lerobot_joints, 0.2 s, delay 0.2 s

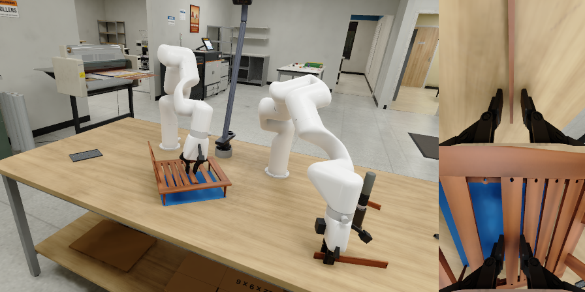R joints 70 15 -22 122 -8 44 11, 406 21 102, 14 -12 -98, 67 -72 18, 24. L joints -2 41 -31 101 28 46 60, 566 612 28, 0 0 -100, 95 30 0, 30. Camera 1315 540 646, -85 -37 -38, -42 91 5
{"right_j1.pos": 70.0, "right_j2.pos": 15.1, "right_j3.pos": -21.6, "right_j4.pos": 122.1, "right_j5.pos": -7.7, "right_j6.pos": 43.6, "right_j7.pos": 11.5, "right_grip.pos": 27, "left_j1.pos": -2.3, "left_j2.pos": 40.8, "left_j3.pos": -31.2, "left_j4.pos": 100.6, "left_j5.pos": 27.9, "left_j6.pos": 46.4, "left_j7.pos": 60.3, "left_grip.pos": 34}

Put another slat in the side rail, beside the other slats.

{"right_j1.pos": 69.7, "right_j2.pos": 16.0, "right_j3.pos": -21.2, "right_j4.pos": 121.1, "right_j5.pos": -7.0, "right_j6.pos": 44.8, "right_j7.pos": 11.0, "right_grip.pos": 21, "left_j1.pos": -2.3, "left_j2.pos": 40.8, "left_j3.pos": -31.2, "left_j4.pos": 100.6, "left_j5.pos": 27.9, "left_j6.pos": 46.4, "left_j7.pos": 60.3, "left_grip.pos": 34}
